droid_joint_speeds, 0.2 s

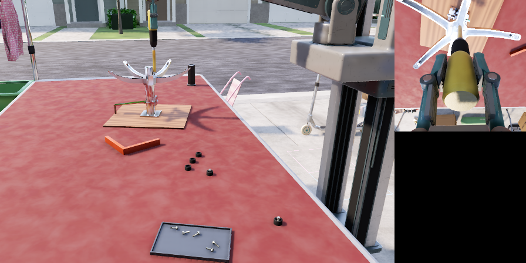R joints 16 104 105 105 0 -104 -17, 673 -182 355, 0 0 -100, -1 100 0, 34. Torso joints 694. Base. Camera 783 1169 456, -19 -91 -36, -98 20 0

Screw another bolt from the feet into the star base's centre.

[0.00, -0.07, -0.003, -0.003, 0.00, 0.07, 0.00, 0.79, 0.000, 0.000, 0.000, 0.00]
